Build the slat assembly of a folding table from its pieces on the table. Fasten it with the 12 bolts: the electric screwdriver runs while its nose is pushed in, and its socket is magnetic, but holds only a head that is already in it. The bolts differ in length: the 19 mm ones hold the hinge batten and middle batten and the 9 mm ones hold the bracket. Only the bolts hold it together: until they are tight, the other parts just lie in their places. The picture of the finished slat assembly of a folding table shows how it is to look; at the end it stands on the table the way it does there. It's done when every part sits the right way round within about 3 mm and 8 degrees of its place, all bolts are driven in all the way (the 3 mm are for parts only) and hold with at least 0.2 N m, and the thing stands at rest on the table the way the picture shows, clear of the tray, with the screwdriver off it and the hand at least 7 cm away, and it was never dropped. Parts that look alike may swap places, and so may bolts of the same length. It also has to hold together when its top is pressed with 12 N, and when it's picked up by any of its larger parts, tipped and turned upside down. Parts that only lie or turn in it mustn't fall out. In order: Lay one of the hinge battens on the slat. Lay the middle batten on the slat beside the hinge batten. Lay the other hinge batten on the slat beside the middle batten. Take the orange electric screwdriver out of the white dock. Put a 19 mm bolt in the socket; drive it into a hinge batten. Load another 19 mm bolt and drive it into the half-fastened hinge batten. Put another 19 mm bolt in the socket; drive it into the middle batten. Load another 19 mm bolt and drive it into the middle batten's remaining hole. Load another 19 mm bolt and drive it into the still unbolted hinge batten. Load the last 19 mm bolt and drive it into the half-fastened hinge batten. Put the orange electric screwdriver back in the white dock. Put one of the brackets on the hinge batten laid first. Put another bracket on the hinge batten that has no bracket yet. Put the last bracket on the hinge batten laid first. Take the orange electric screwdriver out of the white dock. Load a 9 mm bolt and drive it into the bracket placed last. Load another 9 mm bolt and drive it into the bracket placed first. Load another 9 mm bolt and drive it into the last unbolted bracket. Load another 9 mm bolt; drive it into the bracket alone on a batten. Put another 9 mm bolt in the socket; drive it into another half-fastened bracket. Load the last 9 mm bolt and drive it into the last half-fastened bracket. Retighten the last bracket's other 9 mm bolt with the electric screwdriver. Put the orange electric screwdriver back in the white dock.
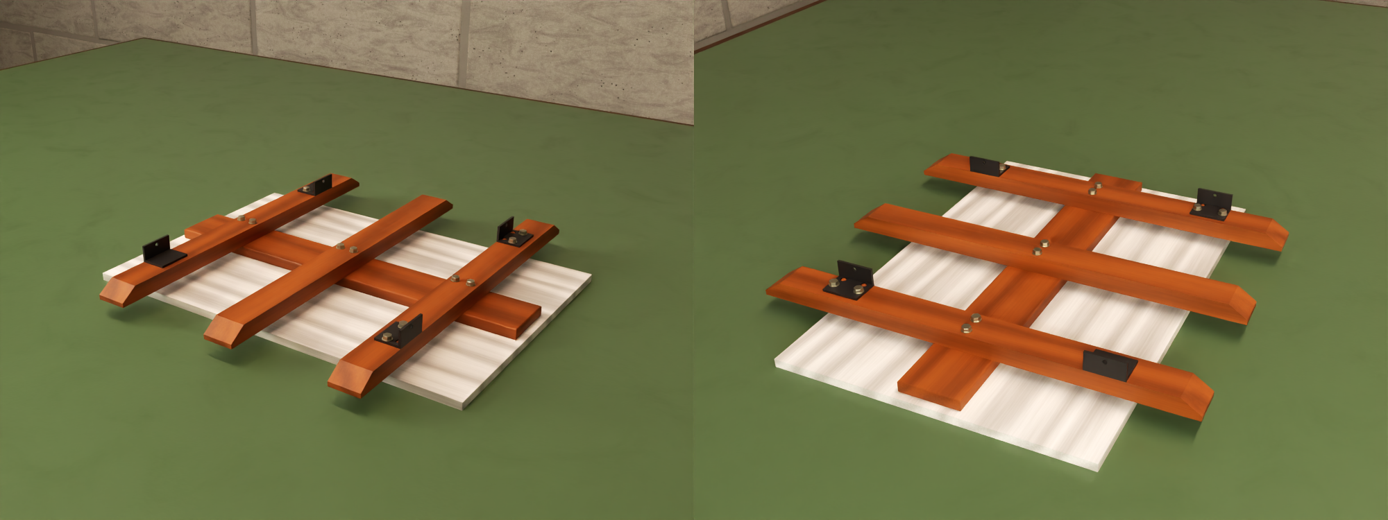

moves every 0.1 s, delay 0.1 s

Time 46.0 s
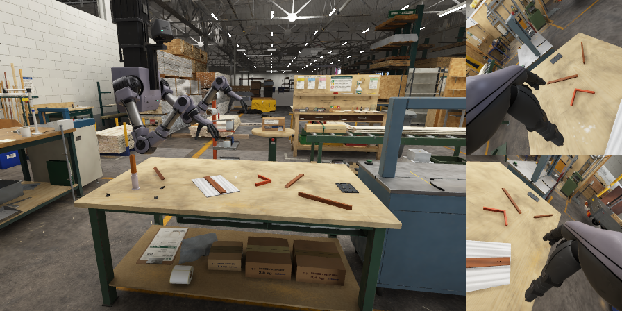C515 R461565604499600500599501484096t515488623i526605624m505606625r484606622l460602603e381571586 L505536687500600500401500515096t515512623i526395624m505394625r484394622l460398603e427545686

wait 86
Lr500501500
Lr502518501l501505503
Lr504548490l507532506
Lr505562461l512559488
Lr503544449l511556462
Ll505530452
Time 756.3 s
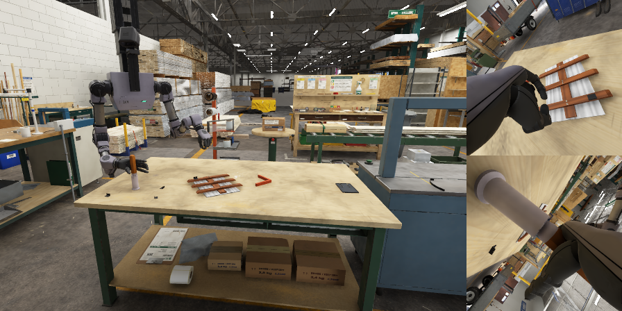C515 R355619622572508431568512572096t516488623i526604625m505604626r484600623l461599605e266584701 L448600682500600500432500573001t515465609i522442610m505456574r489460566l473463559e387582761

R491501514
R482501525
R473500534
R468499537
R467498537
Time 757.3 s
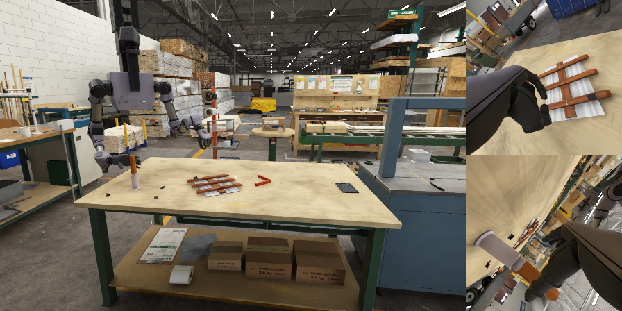C515 R334618646572508431568512573096t515488623i526602626m505606625r484606622l460602603e248575722 L448600682500600500432500573001t515465609i522442610m505456574r489460566l473463559e388582761

hold
R500500500
hold
hold
hold
hold
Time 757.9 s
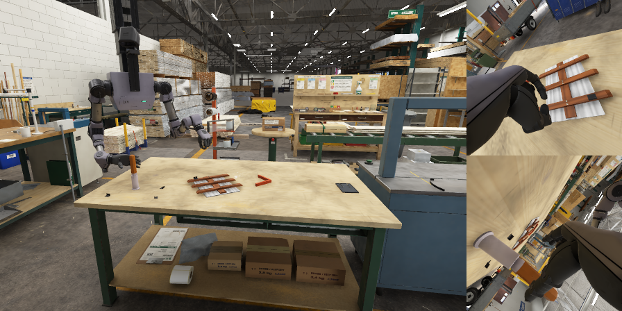C515 R334618647572508431568512573096t515488623i526602626m505606625r484606622l460602603e247574723 L448600682500600500432500573001t515465609i522442610m505456574r489460566l473463559e387582761

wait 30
Lt500501501i500498503m500500501
Lt499510509i501487511m500499513
Lt500524516i502470517m500485536
Lt500535514i504460511m500454547
Lt501536505m500441535
Lt500524499m500457514
Li501493498m500477501
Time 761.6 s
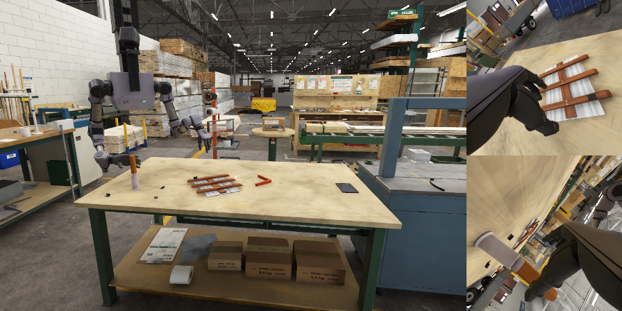C515 R334618647572508431568512573096t515488623i526602626m505606625r484606622l460602603e247575723 L448600682500600500432500573075t515500625i525401626m505417624r489460566l473463559e387582761

Lt500505499
Lm500495500
hold
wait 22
Lt500499500i500502501
R501492498498499498500 L496504497500505500500t500496501i500505501m500504500
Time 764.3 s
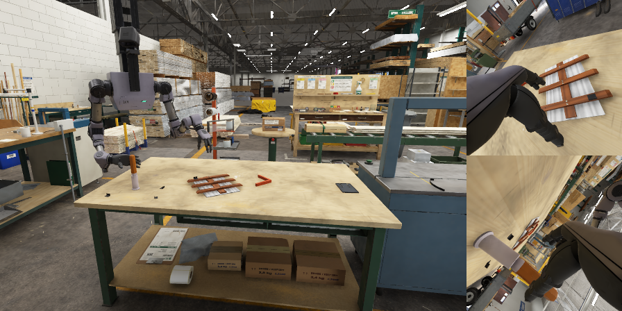C515 R334618647572508431568512573096t515488623i526602626m505606625r484606622l460602603e247575723 L448600682500600500432500573096t515513623i526394624m505394625r489460566l473463559e387582761

R503480495494497494500 L491509492500513500500t500493502i499507502m500505500
R503465492490494489500 L485515486500522500500t500481504i499513502m500511501r500500498l500499499
R503455490487492486500 L483518481500528500500t501467503i499519501m500517500r500500497l500500497
R502448491485492484500 L481521478500532500500t501468502i499517501m500516500r500500497
R502447492485492484500 L480522479500532500500t502463495i499519499m500519498r500500497l500500498
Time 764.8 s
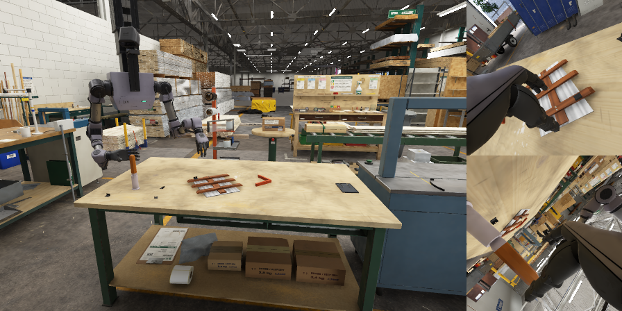C515 R335602644577486438563512577096t515488623i526602626m505606625r484606622l460602603e246575719 L442606676500600501460499591060t515487627i524414627m505409626r489460564l473462557e387582760

R500449495485492483500 L479522481499532501500t501481494i499512498m500511498r500500497l500500498
R497449496484492482500 L477523482499533501500t499506498m500512500r500500504l500500503
R494451496484492483500 L477522481499533500500i500502499l500500504
R492453493485492484500 L477522479500532500500
R488459482490491488500 L479522478500532501500t499507500i500499500m500501500r500500501
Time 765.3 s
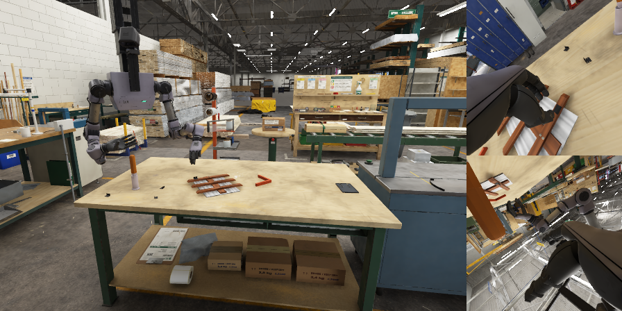C515 R334575642576450458556516581096t515488623i526602626m505606625r484606622l460602603e245577711 L431618666501600500516500599032t515475624i523428625m505427625r489460566l473462559e387583752

R485467466497490494500 L480523477500533501500t500499500
R483472455502490500500 L480522478500532500500t500495500i500503500m500504500
R482471452504491503500 L478522479500532500500i500504500m500505500
R484468454504493504500 L479520482500530500500t500495500i499507500m500508500
R487468456504495505500 L482517484500526500500t500495500i499509500m500505500
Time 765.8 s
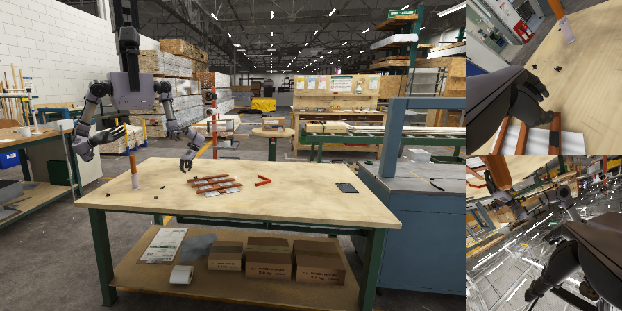C515 R326558624579445472542514590096t515488623i526602626m505606625r484606622l460603603e238576687 L420630655500600501567499574027t515474625i522431625m505432625r489460566l473462560e387580733

R494470457502498506500 L489510490500517500500t500495500i500504500m500505500
R501470454500501507500 L495505496t500496500i500504500m500505500
R506469454498504506500 Lt500496498m500503499
R506467456498506506500 Lt501484495i499509498m500508497r500500498l500500498
R503465458498507506500 Lt503474489i499514495m500512494r500500497
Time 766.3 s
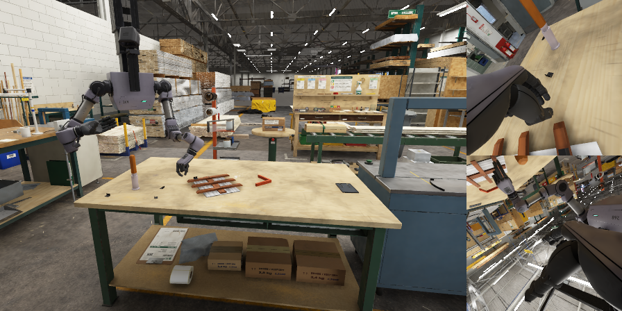C515 R325542601584454472540518590096t515488623i526602626m505606625r484606622l460603603e236569662 L417633651500600500580499559012t515466624i522438625m505439625r489460566l473462560e387577724

R500463459498508505500 Lt503477490i499513495m500511495r500500497l500500497
R499462463499508504500 Lt502488495i499507498m500506498r500500497
R498461465499508503500 Lt499514505i500495502m500492504r500500503l500500502
R497458465499509502500
R497457465499509502500
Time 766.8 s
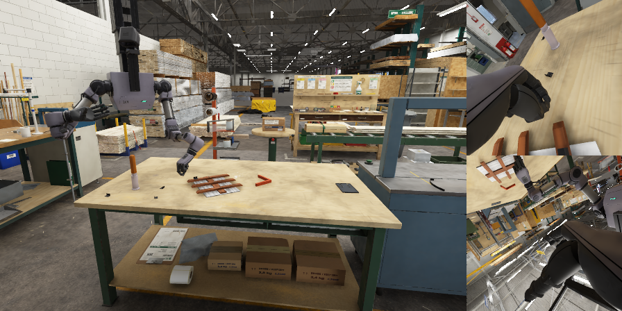C515 R325523581584460462549524583096t515488623i526602626m505606625r484606622l460603603e237560646 L417633651500600500580499560000t516457621i521443624m505445623r489460564l473462558e387577724

R494457468499509501500
R490455471499509500500
R488460475499508500500
R490468479499506500500
R493479485500505499500
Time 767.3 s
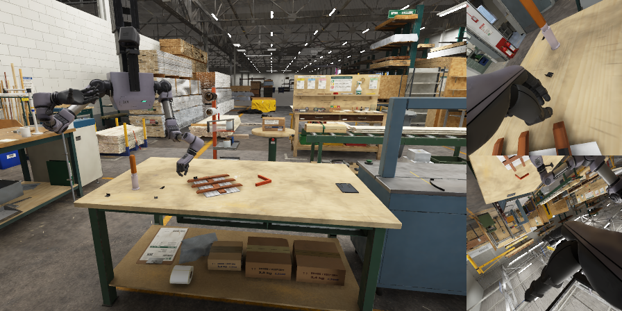C515 R321501565578461451560527575096t515488623i526602626m505606625r484606622l460603603e238549634 L416633651500600500580499560011t515467624i522440625m505440625r489460566l473462559e387577724

L500500500
R499499499
hold
hold
B501499498
B507496489
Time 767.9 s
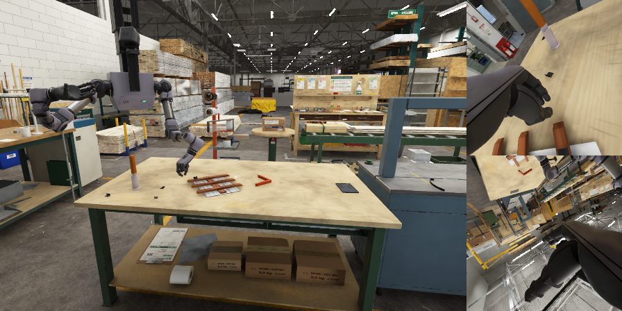C515 R320497562576460449563526573096t515488623i526602626m505606625r484606622l460603603e239546631 L416633651500600500580499560012t515467624i522440625m505440625r489460566l473462559e387577724

B517489472
B528481453
B536474440
B540471434
B539472435
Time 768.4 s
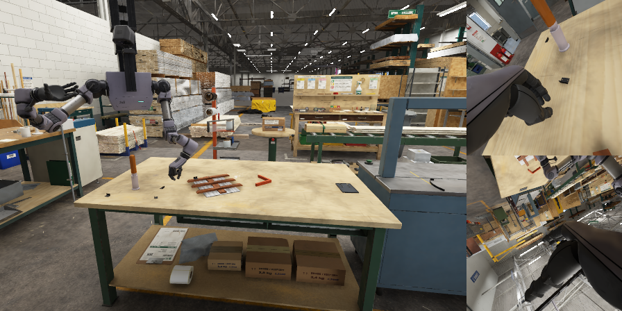C515 R299498551569460440571526565096t515488623i526602626m505606625r484606622l460603603e227546629 L406633628500600500587500550012t515467624i522440625m505440625r489460566l473462559e385577703

B535476442
B526482456
B515490474
R501501502500500500500
hold
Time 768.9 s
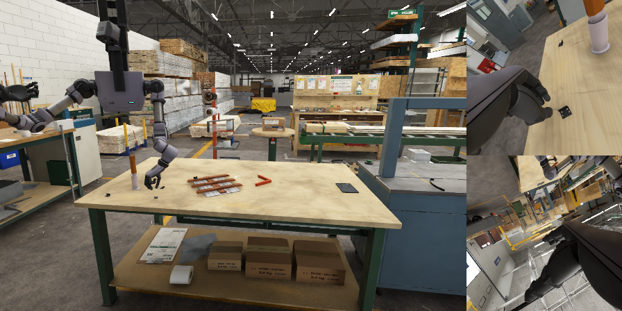C515 R265497538558460429582526551096t515488623i526602626m505606625r484606622l460603603e208546628 L384633594501600500594499533012t515467624i522440625m505440625r489460566l473462559e377577672

hold
R500500499
hold
hold
hold
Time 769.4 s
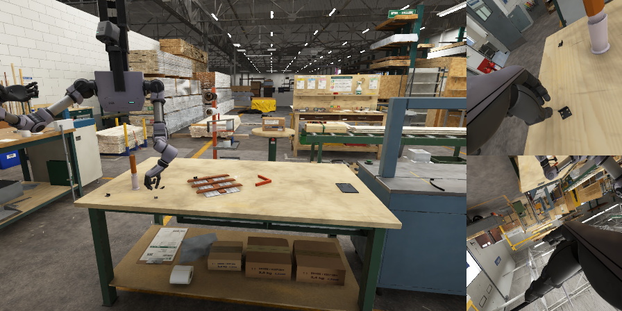C515 R266497538558460429582527552096t515488623i526602626m505606625r484606622l460603603e209546628 L384633595500600500594499534012t515467624i522440625m505440625r489460566l473462559e377577673

hold
hold
hold
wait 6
L499507502
L498519505500501500500
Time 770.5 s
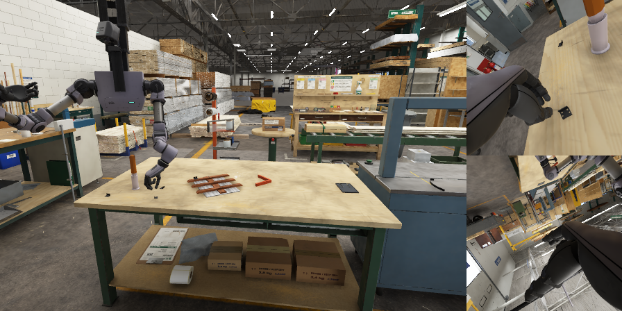C515 R266497538558460429582526551096t515488623i526602626m505606625r484606622l460603603e209546628 L384633595501600500594499534012t515467624i522440625m505440625r489460566l473462559e377577673

L497528508500502500500
L498528507500502500500
L499522504
L501515501
L501509500
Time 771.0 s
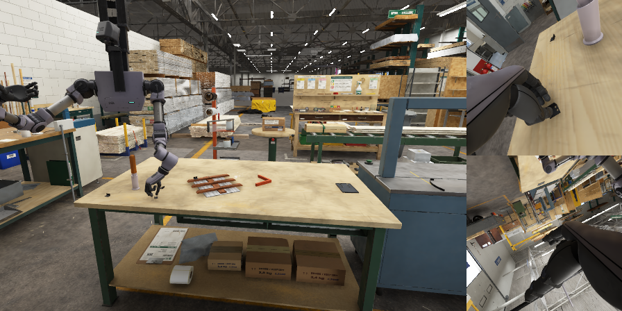C515 R266497538558460429582526551096t515488623i526602626m505606625r484606622l460603603e209546628 L383646598500600501595500531012t515467624i522440625m505440625r489460566l473462559e377577673

L501504500
hold
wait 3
L500501500
L499502501
L499503501
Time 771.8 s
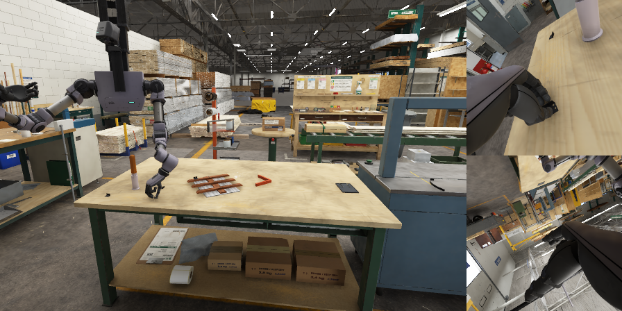C515 R266497538558460429582526551096t515488623i526602626m505606625r484606622l460603603e209546628 L384647598501600500595499532012t515467624i522440625m505440625r489460566l473462559e377577673

L500503500
L500502500
L500500500
Lt499501501
hold
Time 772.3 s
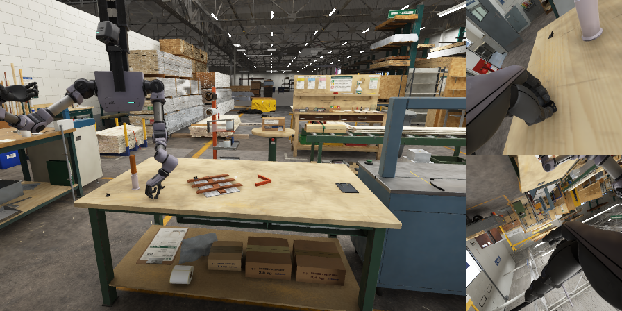C515 R266497538558460429582526551096t515488623i526602626m505606625r484606622l460603603e209546628 L383648598501600500595499532011t515466624i522440625m505440625r489460566l473462559e377577673

hold
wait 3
L500500500
L500499501
Lt500501500
Lt500497500i500502500m500502500
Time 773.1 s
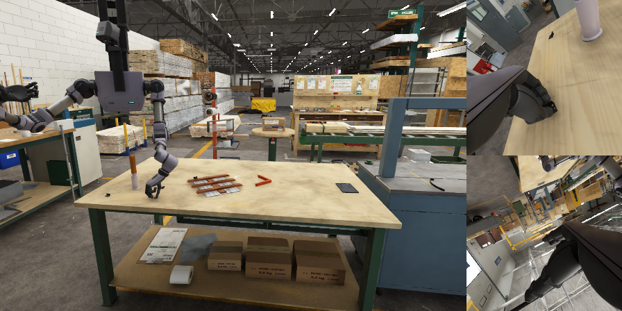C515 R266497538558460429582526551096t515488623i526602626m505606625r484606622l460603603e209546628 L383648598501600500595499532012t515467625i522440625m505440625r489460566l473462559e377577673

Lt500494500i500505500m500504500
Lm500504500
Lt500494500i500505500m500504500
Lt500494500i500505500m500504500
Li500505500m500504500
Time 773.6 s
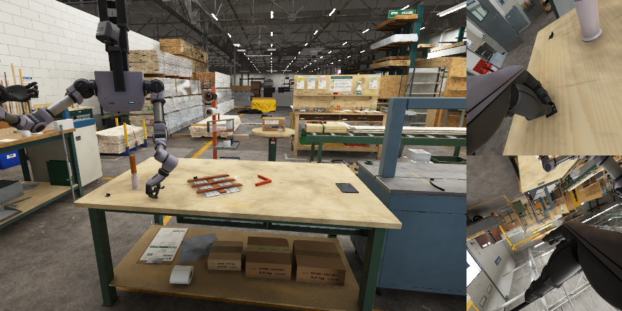C515 R266497538558460429582526551096t515488623i526602626m505606625r484606622l460603603e209546628 L383648598500600500595499532001t515460625i521445626m505444625r489460566l473462559e377577673

Lt500498499i500501499m500501500
Lt501493497i500503498m500502498r500500499l500500499
Lt502488495i500505497m500504497r500500497l500500497
Lt502486495i499507498m500505497
Lr500500497
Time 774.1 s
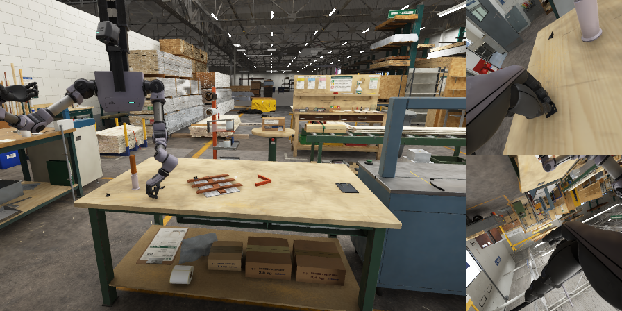C515 R266497538558460429582526551096t515488623i526602626m505606625r484606622l460603603e209546628 L383648598500600500595499532000t515458624i521446625m505446625r489460564l473462557e377577673

Lt501488496r500500497l500500498
Li499507497l500500498
Lr500500497l500500498
Lr500500497l500499498
Ll500499498
